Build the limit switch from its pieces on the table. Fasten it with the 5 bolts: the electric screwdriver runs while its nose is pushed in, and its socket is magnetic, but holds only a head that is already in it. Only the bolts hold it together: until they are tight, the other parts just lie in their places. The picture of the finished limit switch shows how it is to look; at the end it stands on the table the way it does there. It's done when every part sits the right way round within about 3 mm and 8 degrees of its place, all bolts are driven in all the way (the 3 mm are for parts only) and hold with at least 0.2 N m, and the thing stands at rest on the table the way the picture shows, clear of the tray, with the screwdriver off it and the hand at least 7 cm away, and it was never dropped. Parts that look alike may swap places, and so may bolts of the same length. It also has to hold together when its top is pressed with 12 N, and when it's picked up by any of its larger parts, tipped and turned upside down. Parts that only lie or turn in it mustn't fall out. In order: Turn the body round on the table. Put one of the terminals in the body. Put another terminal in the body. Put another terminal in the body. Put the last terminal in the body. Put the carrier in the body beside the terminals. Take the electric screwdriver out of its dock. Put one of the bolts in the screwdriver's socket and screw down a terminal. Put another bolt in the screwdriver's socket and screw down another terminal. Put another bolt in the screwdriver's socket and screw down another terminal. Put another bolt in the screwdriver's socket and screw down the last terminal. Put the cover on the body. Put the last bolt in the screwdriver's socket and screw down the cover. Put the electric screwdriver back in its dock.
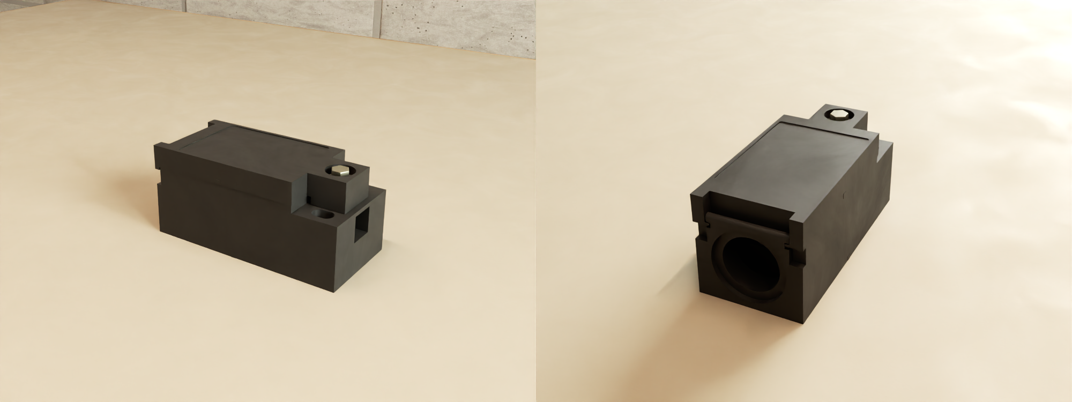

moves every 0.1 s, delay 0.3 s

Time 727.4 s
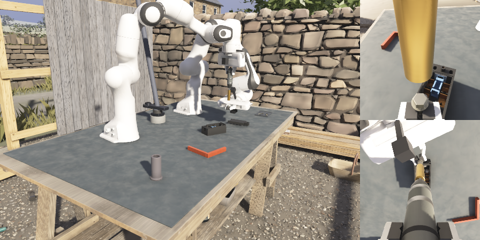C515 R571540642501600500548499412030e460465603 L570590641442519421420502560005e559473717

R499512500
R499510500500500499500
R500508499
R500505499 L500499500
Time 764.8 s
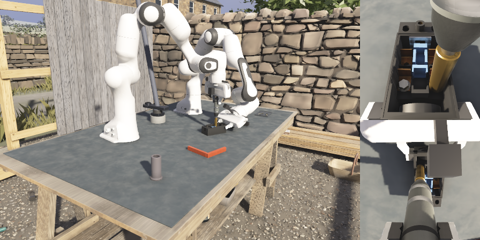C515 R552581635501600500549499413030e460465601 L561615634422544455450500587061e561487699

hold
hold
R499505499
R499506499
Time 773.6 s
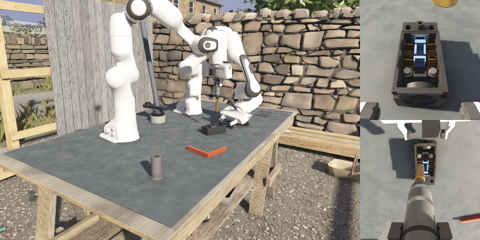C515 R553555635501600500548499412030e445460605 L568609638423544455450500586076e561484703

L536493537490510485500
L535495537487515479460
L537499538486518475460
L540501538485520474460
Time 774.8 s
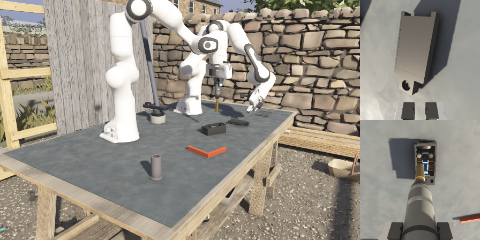C515 R553555635501600500548499413030e445460605 L615604685450582472542552574010e563473722

L537508538496531479500
L538508538497532480500
L538507538499532481500
L537507537501532482500
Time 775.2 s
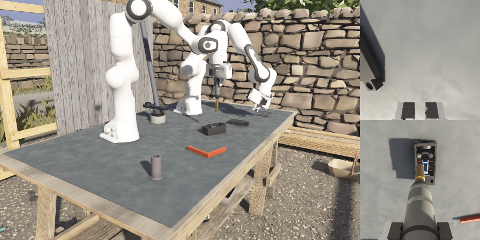C515 R553555635501600500548499412030e445460605 L628606699465592481578540547010e565473725

L537506537503533483500
L536508537503531484500
L535511536503527487500e517512501
L531514532504520490500
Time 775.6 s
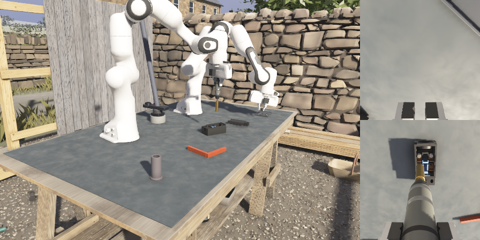C515 R553555635501600499548499412030e445460605 L645609717485599493599515498010e570476728

L523513523503513494500
L513510514502506496500
L505506505501502498500
R500499500 L502502501
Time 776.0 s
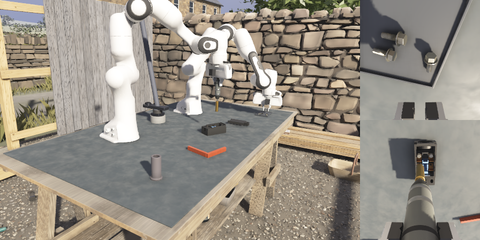C515 R553555635501600499548499412030e445460605 L656613729497600499595502470010e575479728

hold
hold
hold
hold
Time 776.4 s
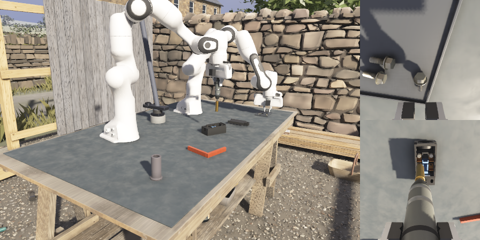C515 R553555635501600499548499413030e445460605 L659615731499600500594501466010e578482729

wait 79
L500501500
L499502500
L499506500
L500511500500499500500
L500512500
L500509500
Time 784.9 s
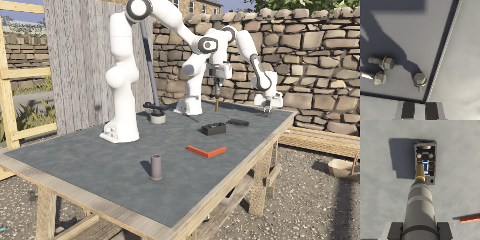C515 R553555635501600499548499412030e445460605 L658616731500600501594501466010e579482729

L500505501
L499504503
L499502505
L499501506
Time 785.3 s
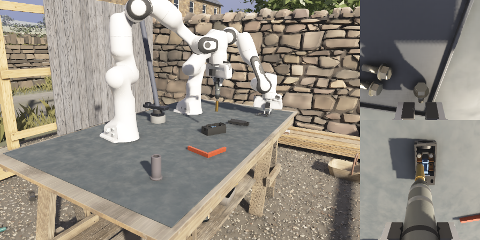C515 R553555635501600499548499412030e445460605 L659619731500600501594501467010e581484728

L500500507
L500500507
L500500506
L500501504
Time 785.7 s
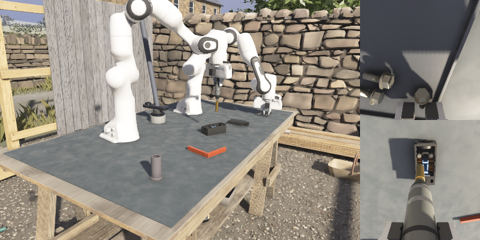C515 R553555635501600499548499412030e445460605 L658620733500600501594501467010e581485729

L500502502
L500503500
hold
L500502500
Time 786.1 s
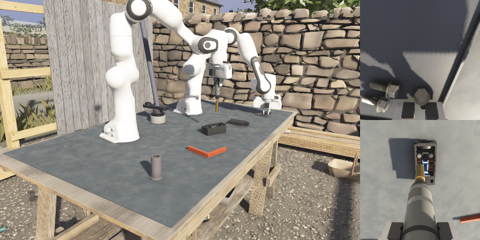C515 R553555635501600499548499412030e445460605 L658621735500600500594501467010e582485730

L500501501500500500490
hold
L500500500
hold
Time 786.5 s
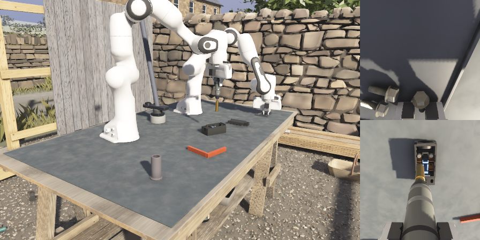C515 R553555635501600499548499413030e445460605 L658622735500600501594501467010e582485730

hold
hold
hold
hold
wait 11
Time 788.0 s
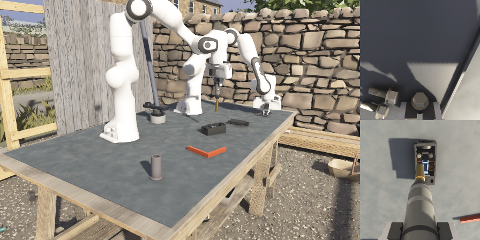C515 R553555635501600499548499412030e445460605 L658622735499600501594501467005e582485730

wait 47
R500500500 L499498500
R500501500 L498494499
L494486495
L488479490
L479474483500499500500
L469474477499498502500
L462478471498492504500
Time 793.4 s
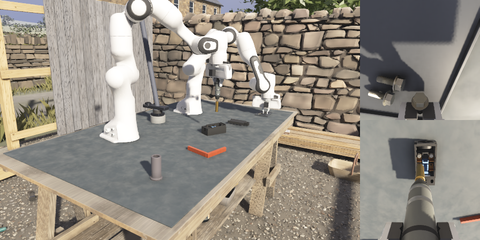C515 R553555635501600499548499412030e445460605 L656618734500600500594500467005e580483730

L458482469496485507500
L456487467494478511500
L456488467493473515500
L457491465493469518500
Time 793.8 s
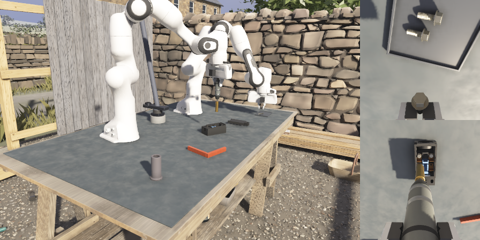C515 R553555635501600500548499412030e445460605 L643608724497600498597502475005e568474730

L458492462494468519500
L458494462496469520500
L457495462497469521500
L458495464498470523500
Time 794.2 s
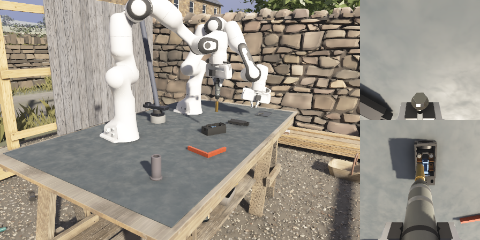C515 R553555635501600500548499412030e445460605 L626604710481597485597522514005e559468732

L457495466499471524500
L458492468501472525500
L457491468502473526500
L456491467504474528500
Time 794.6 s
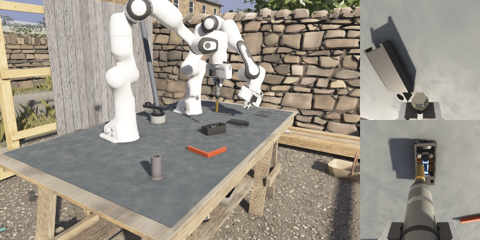C515 R553555635501600499548499413030e445460605 L608602695463588469571548551005e555466732

L455493465505475529500
R499496500 L456493464506477530500
R497491502 L456492465507479530500
R493483505 L457491466508480531500
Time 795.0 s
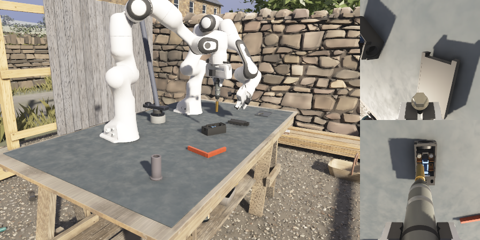C515 R553555635501600499548499412030e445460605 L590598681448573455524563574005e552465732

R490476509 L456490465509482532500
R488473514 L457491466509484533500e500506483
R488474518 L458491467510485533500
R491479521 L461492469511487533500
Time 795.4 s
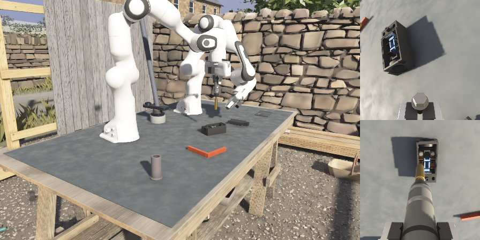C515 R551551636502600500548499412030e442460606 L572595667436553445474553581005e551466729

R497485522 L463492471510490531500
R502492518 L471494477508493525500
R505497514 L479495483505495518500
R504500507501500500500 L490497490503497510500
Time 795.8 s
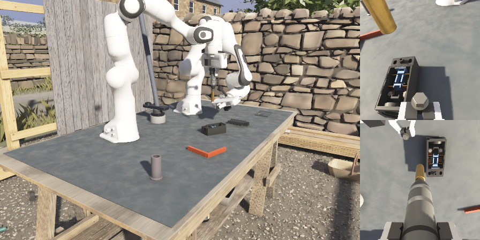C515 R546541643502600499548499412030e435459608 L555591654428531437441520578005e551468722

R502500503 L496499495
L500500499
hold
hold
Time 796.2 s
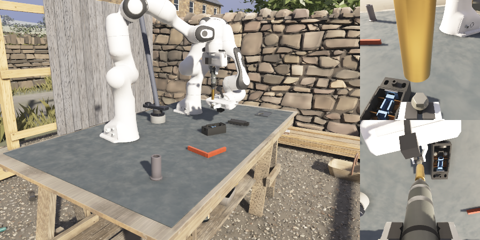C515 R548540648501600500548499412030e438459608 L548589648427519435434501575005e552470718

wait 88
R500500500
R500503500
R499507500
R498510500499500499500
R498511501
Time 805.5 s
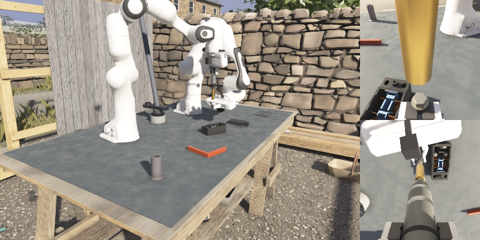C515 R548540648502600500548499412030e438459608 L548590648427519435434501575005e552470717

R498510501
R499507500
R500504500
hold
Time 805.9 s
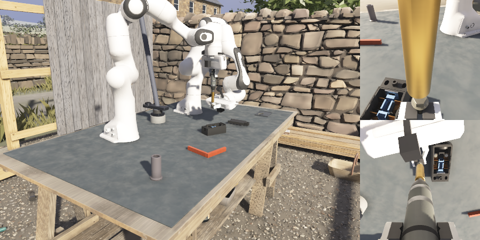C515 R547545648502600499548498412030e439459608 L548590648427519435434501575005e552470717

hold
hold
hold
hold
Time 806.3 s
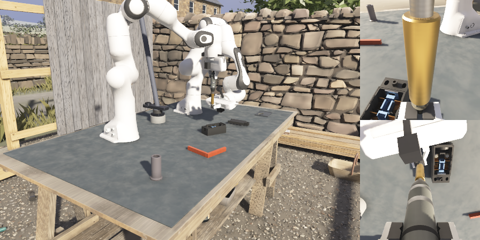C515 R547546648502600499548498412030e439459608 L548590648427519435434501575005e552470717

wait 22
R500500500
hold
R500501500
R500501501
R500503500
R499504500
R499505499
R499505500
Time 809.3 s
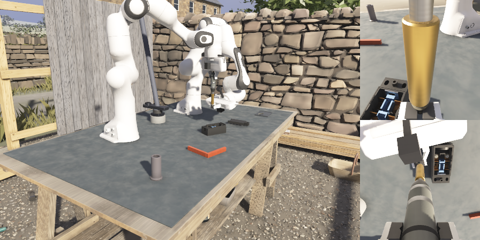C515 R547547649502600499548498412030e440459608 L548590648427519435434501575005e552470717

R499505500
R498505500
hold
hold
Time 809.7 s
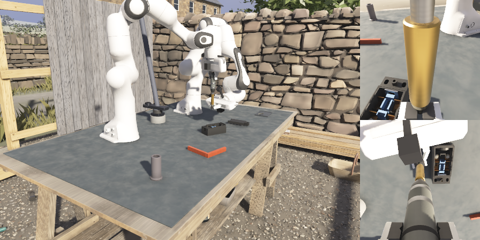C515 R547548649503600499548498412030e440459608 L548590648427519435434501575005e553470717

hold
hold
hold
hold
